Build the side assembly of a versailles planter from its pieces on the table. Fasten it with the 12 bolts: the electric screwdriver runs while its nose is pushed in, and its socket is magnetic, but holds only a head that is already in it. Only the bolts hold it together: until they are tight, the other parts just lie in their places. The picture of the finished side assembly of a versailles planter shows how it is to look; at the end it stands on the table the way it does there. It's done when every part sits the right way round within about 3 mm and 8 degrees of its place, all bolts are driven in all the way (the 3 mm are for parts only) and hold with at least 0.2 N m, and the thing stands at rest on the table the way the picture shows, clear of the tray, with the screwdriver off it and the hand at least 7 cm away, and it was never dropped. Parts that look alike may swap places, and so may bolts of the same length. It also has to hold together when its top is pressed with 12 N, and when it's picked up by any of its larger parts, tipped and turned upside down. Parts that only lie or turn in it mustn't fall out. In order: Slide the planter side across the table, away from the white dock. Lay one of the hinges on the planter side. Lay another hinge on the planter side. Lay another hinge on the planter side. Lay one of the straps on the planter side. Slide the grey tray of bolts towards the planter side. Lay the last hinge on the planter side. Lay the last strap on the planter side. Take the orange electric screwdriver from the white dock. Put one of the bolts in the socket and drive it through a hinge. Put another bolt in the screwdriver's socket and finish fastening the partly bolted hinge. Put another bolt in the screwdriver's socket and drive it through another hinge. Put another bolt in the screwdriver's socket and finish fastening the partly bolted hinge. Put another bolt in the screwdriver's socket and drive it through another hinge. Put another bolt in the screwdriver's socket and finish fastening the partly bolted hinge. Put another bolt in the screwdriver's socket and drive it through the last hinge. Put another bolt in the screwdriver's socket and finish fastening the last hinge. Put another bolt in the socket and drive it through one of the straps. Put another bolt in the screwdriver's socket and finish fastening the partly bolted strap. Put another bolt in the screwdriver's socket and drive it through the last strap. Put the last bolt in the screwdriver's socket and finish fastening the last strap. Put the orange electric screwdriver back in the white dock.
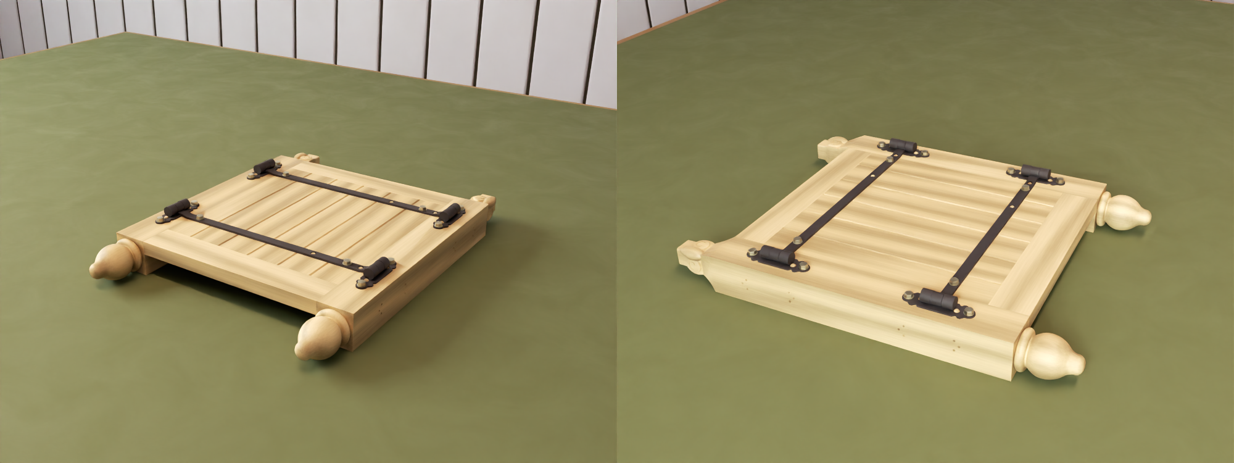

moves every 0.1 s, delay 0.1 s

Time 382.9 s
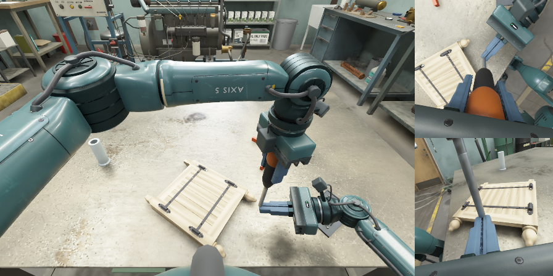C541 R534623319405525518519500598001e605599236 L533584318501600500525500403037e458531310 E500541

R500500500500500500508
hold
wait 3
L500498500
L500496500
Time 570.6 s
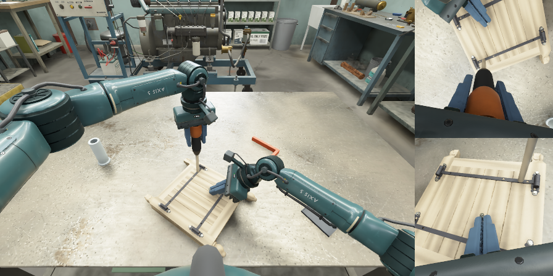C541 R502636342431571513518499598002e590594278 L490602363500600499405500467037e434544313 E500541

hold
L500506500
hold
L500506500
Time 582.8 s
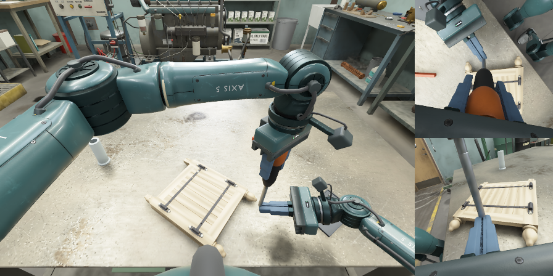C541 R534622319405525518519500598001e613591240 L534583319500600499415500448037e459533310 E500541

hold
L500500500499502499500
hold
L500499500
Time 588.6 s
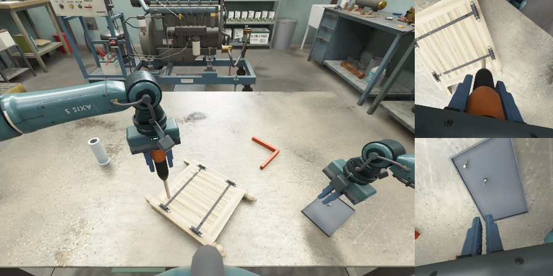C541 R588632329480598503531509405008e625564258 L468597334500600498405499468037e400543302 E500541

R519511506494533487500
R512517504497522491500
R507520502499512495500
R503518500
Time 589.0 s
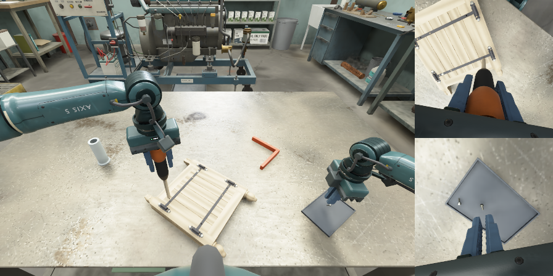C541 R595638331497600500490500401008e622568262 L468597334500600498405499467037e400543302 E500541

R502513500500501499500
hold
hold
hold
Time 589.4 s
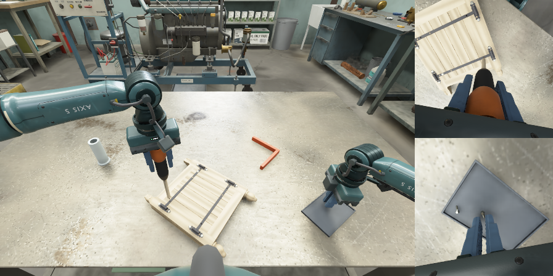C541 R595642331498600500487500401008e621570263 L468597334500600498405499467037e400543302 E500541

hold
hold
hold
hold
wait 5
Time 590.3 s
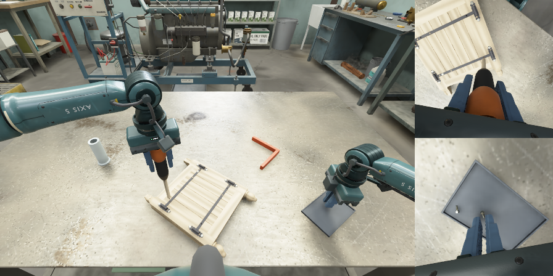C541 R595642331498600500488500401008e621570263 L468597334500600498405499467037e400543302 E500541

hold
hold
hold
hold
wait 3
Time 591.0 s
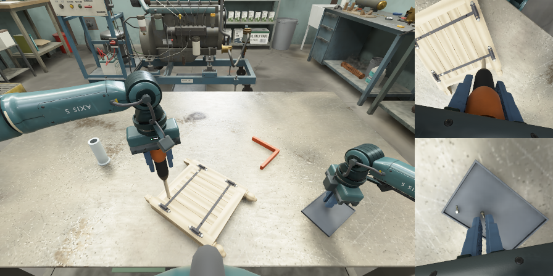C541 R595642331498600500488500401008e621570263 L468597334500600498405499467037e400543302 E500541

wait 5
R499502499500499500500 L500500499
R499505499500498500500 L501503497
R499506499500498500500 L501505497
R499506499500499500503 L500504498
R499504500500499500503 L500502499
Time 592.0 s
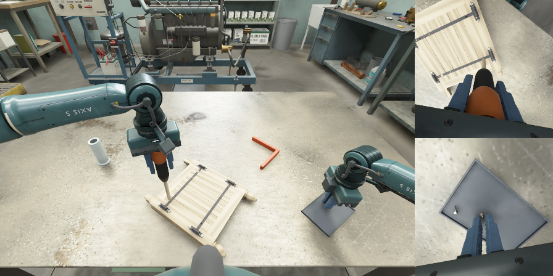C541 R595644331498600500490500401008e620570263 L468599334500600498405499467037e400543301 E500541

R500502500500500500503 L500501498
R501500500500500500497 L501500499
R503501500 L501499501
hold
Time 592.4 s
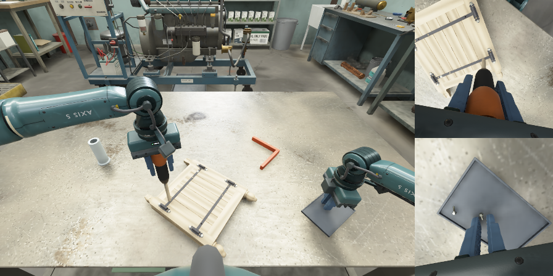C541 R595645331498600500490500400008e620571263 L469600333500600498405500467037e400544301 E500541

R502501500500500500495 L500499501
L499499500
hold
hold
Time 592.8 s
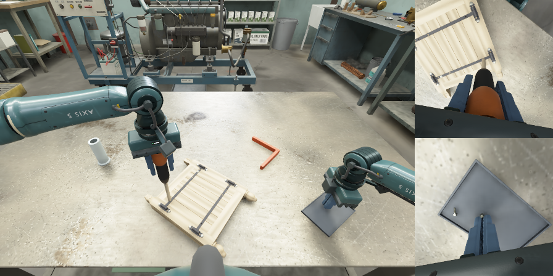C541 R596645331498600500490500400002e620571263 L469600333500600498405499467037e400544302 E500541

hold
L501500500
hold
hold
L500499500
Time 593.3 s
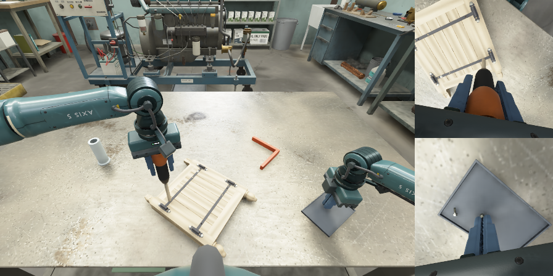C541 R596645331498600500490500400002e620571263 L469600333500600498405499467037e400544302 E500541

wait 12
R500499500 L500500500
R501492500 L500503500
R500482500 L500506500
R497472500501497501500 L500507500
R492468500501492502500 L500509500
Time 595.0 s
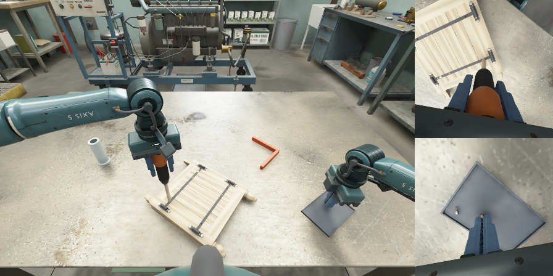C541 R596641331498600500490500400002e621569263 L468601333500600498405499467037e400545302 E500541

R483473501501481505500
R472483502502469508500
R463493504505459510500
R458498504508454510500 L500506500
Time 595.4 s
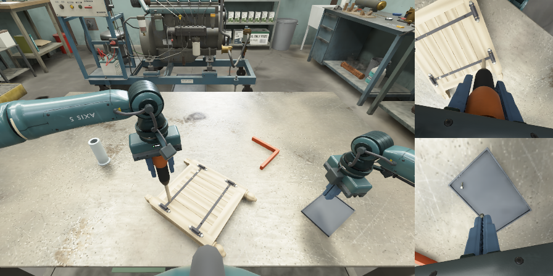C541 R589630331491600501517503402002e622566263 L469602334500600498405499467037e400545302 E500541

R456499503510452510500
R456499502512452511500
R456499503514453510500
R457499504517453510500 L500507500
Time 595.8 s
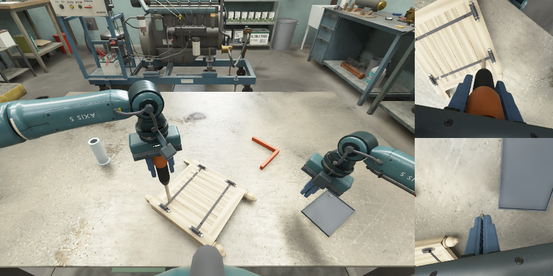C541 R574629332477597503569519430002e620569265 L469602334500600498405499467037e400545302 E500541

R457499504519454509500
R457499503521455509500
R457499503523456509500
R457498503525456508500
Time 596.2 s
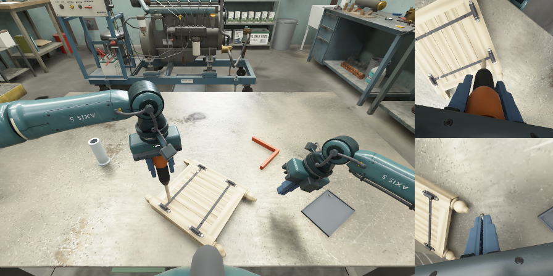C541 R556629334461592507592539496002e617573268 L469602334500600498405499467037e400545302 E500541

R457498503527458507500
R457498503528459507500
R458498503530461507500
R459498504531464507500
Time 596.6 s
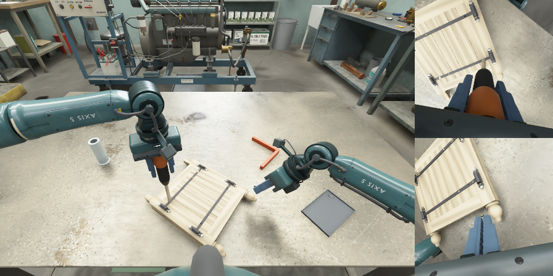C541 R535628337444582510562534571002e611579271 L469602334500600498405499467037e400545302 E500541

R460501504526471506500
R460505504519479504500
R462509505512488502500 L499507500
R465511506506495501500
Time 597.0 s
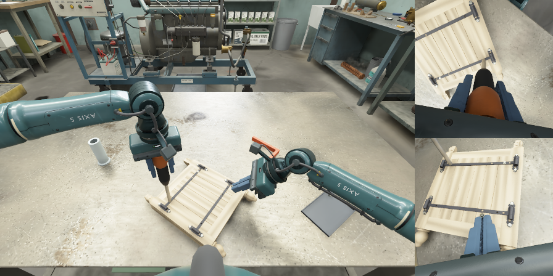C541 R517629339432573512523505597002e604585275 L469602333500600498405499467037e400545302 E500541

R469512506
R475512505
R484510503
R492509501
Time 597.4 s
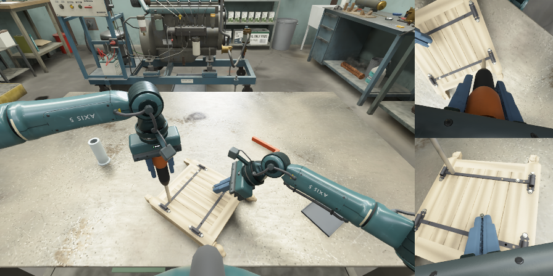C541 R504634341431571513518500598002e594590280 L468602333500600498405499467037e400545302 E500541

R498508501
R500507501
R500504500
L500507500
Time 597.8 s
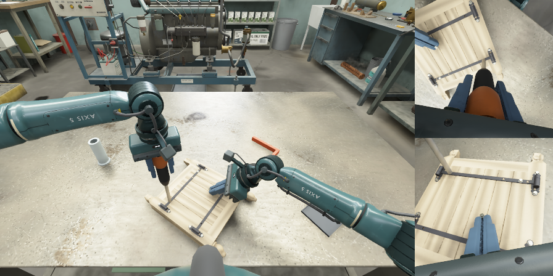C541 R502636342431571513518500598002e592591280 L468602334500600498405499467037e400545302 E500541

hold
hold
hold
hold
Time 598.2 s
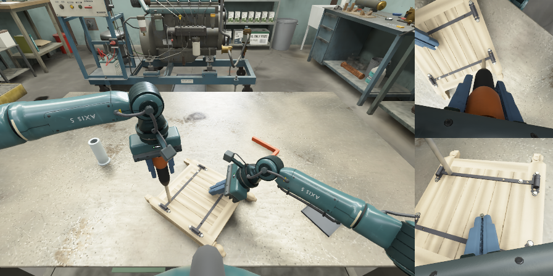C541 R502636342431571513518499598002e592591280 L469602334500600498405499467037e400545302 E500541

hold
hold
hold
hold
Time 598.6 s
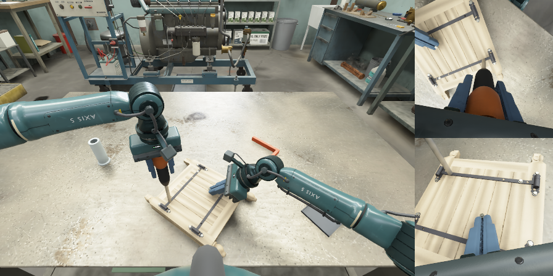C541 R502636342431571513518499598002e592591280 L469603334500600498406499467037e400545302 E500541

hold
hold
hold
hold
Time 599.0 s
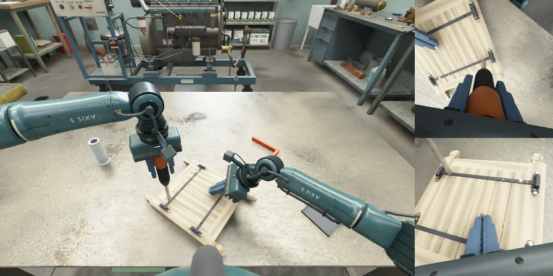C541 R502636342431571513518499598002e592591280 L469603334500600498405499467037e400545302 E500541

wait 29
L500502500
L500498499
L500495499
L500494499
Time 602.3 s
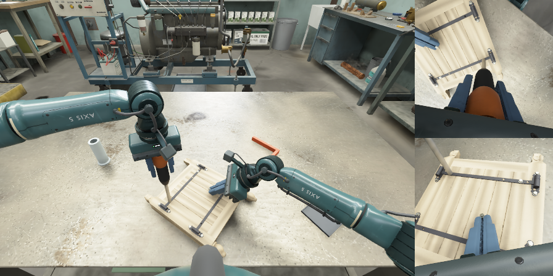C541 R502636341431571513518499598002e592591280 L469601333500600498405499467037e400545302 E500541

L500488500
L500484500
R505500497 L503483500
R510496494500500500500 L508484499
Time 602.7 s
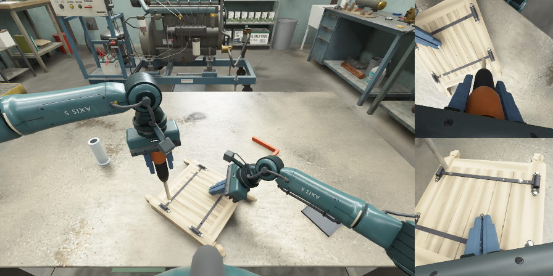C541 R502636341431571513518500598002e592591280 L469597333500600498405499467037e400543301 E500541

R517490489501500503500 L516479497
R523485485501500506500 L522472495
R530485479502500511500 L529470494e522482511
R533486476503500516500 L534472494
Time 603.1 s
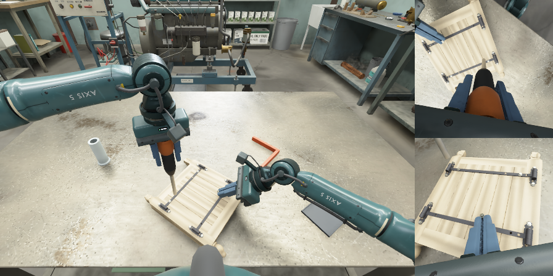C541 R510632336427567514519499598002e600589274 L476587331500600498405499467037e405539304 E500541

R535488475503499520500 L539480493
R536488475503499521500 L542488491
R534490477503500520500 L545495491
R531491479503500519500 L546499491
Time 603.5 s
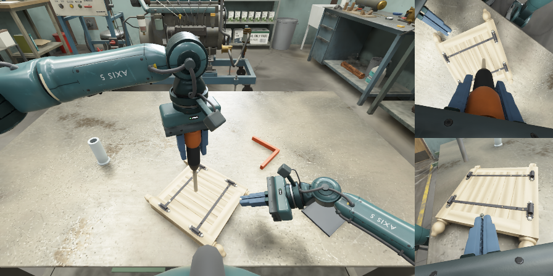C541 R525626325412544517518500598002e613587256 L493579328500600498405499467037e418533309 E500541

R524493484503500515500 L546502491
R517495489502500511500 L546503491
R509497494501500506500 L546502491
L546501491
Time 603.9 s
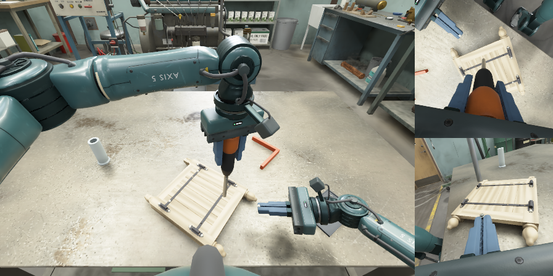C541 R534623319405526518519500598002e615588243 L513580324500600498405499467037e436533312 E500541

L543501491
L538501492
L530500494
L520500496
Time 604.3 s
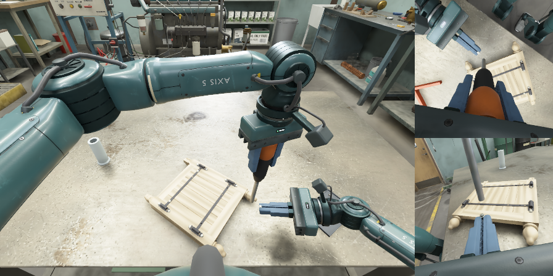C541 R534623319405525518519500598002e615588242 L530581320500600498405499467037e454532311 E500541

L510500498
hold
L500499500
hold
hold
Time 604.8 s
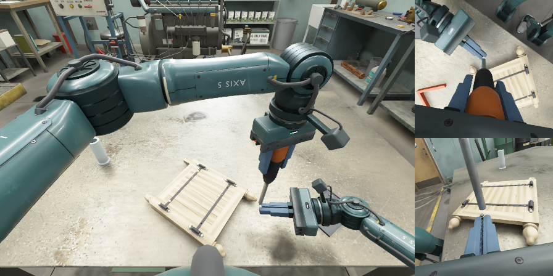C541 R534623319405525518519500598002e615588242 L534581320500600498405499467037e459532310 E500541

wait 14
L500499500500501500500
R500499500 L501501499500505500500
R500499501 L501502499500508500500
R499498502 L501502499500509500500
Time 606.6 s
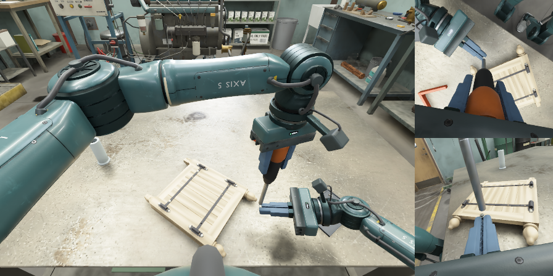C541 R534623319405525518519500598002e615588242 L534582319500600498404499472037e459533310 E500541

L500502499500508500500
hold
hold
hold
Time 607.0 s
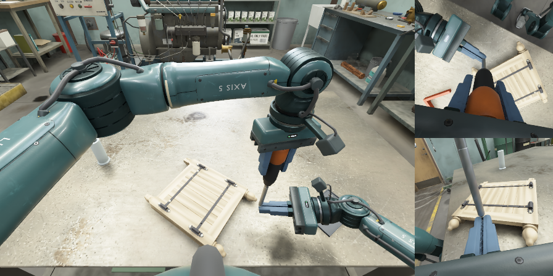C541 R534623319405525518519500598002e615588242 L534583319500600498402499480037e460533310 E500541

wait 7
R501498500
R501496500
hold
L500499500500499500500
R500498500 L500500500500486500500
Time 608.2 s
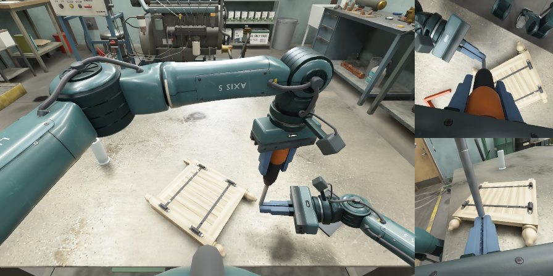C541 R534622319405525518519500598002e616587242 L534582319500600498402500480037e460533310 E500541

L499500500500471500500
L499500499501464500500
L499500499501462500500
L499500499500462500500
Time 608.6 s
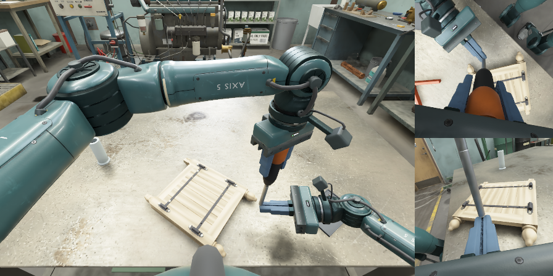C541 R534622319405525518519500598001e616587242 L534582319501600498415500448037e459533310 E500541

L499500500500461500500
L500500499500461500500
L500500499500461500500
L500500499500462500500
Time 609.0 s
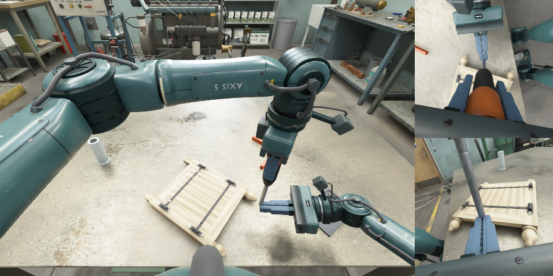C541 R534622319405525518519500598001e616587242 L534582319501600499456500410037e458532310 E500541

L500499499500462500500
L500499499500461501500
L500499499500463500500
L500499499500476500500
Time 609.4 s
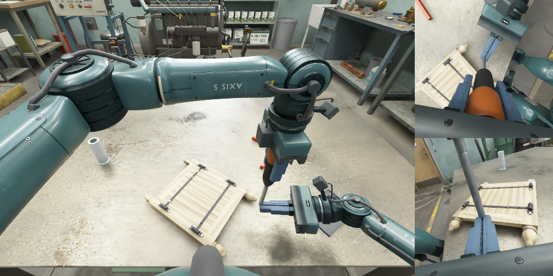C541 R534622319405525518519500598002e616587242 L533583318502600500512500401037e458531310 E500541

hold
hold
L500500500499500500500
hold
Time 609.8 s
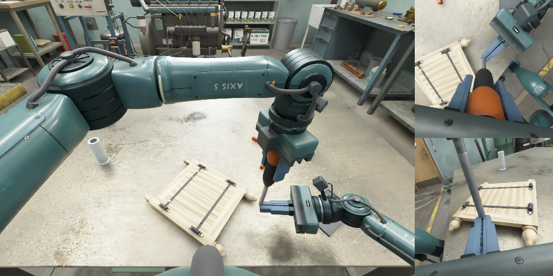C541 R534622319405525518519500598001e616587242 L533582318502600500532500405037e458530310 E500541

hold
R500499500 L500499499
hold
hold
hold
